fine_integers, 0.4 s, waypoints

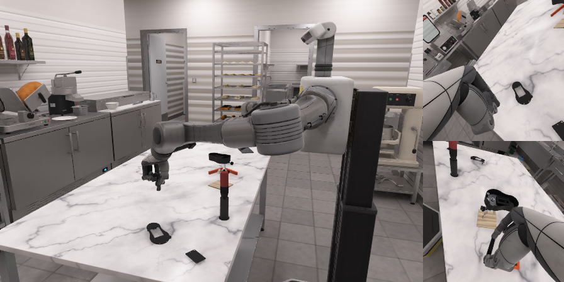R 439 -420 963, -26 -6 -96, 69 69 -23, 24, tips 14 22 134, 16 77 135, 7 48 72, -11 45 64. L 563 420 1029, 0 0 -100, -82 57 0, 0, tips 22 -47 87, 19 -51 134, 7 -47 80, -11 -43 71. Base. Camera 117 1246 1424, 29 -93 -24, -95 -30 0
43927,-42049,96341,-11361,-26879,2360,2386,1391,2224,13412,1626,7686,13518,721,4775,7198,-1053,4469,6399,56341,42008,102931,-14586,27778,17,0,2242,-4738,8697,1890,-5087,13426,686,-4688,8009,-1063,-4339,7091,0,0,0

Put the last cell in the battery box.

46085,-36121,97856,-3498,-27608,3305,930,1241,2822,13312,1699,7120,13482,720,4776,7190,-1051,4471,6392,56356,42017,102904,-14584,27782,3,0,2270,-4834,8736,1834,-5195,13492,685,-4696,7951,-1063,-4303,7075,-2,8,1
